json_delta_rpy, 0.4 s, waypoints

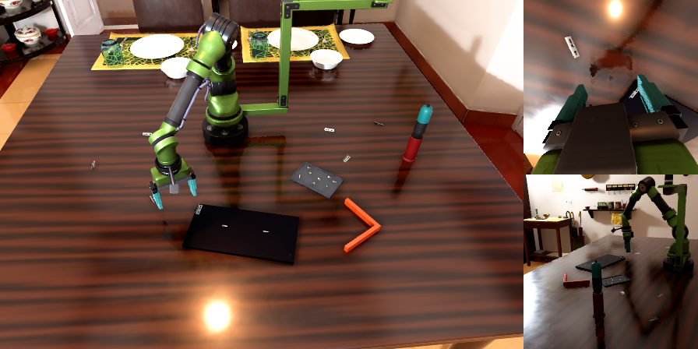R 360 -148 54, -4 -2 -100, -41 91 0, 94. Camera 1111 41 865, -71 6 -70, 9 100 0

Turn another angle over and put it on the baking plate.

{"arm": {"position": {"x": -14.4, "y": -39.9, "z": 0.0}, "rotation": {"roll": -0.8, "pitch": 1.7, "yaw": -35.2}}}
